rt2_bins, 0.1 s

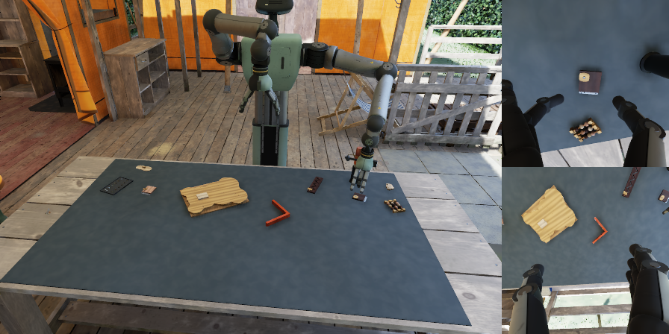R 573 -15 513, 0 0 -100, 0 100 0, 126, tips 0 -75 145, 23 74 147, 0 74 147, -23 74 147. L 432 482 100, 3 -1 -100, -92 38 -3, 75, tips 0 53 145, 23 -102 129, 0 -40 142, -23 -102 129. Base. Camera 1808 84 987, -85 -9 -52, -11 99 0

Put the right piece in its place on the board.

0 128 128 128 128 128 128 0 128 128 128 128 128 128 128 128 128 128 128 128 128 128 127 128 128 128 123 128 126 125 128 128 128 128 129 126 128 128 128 128 128 128
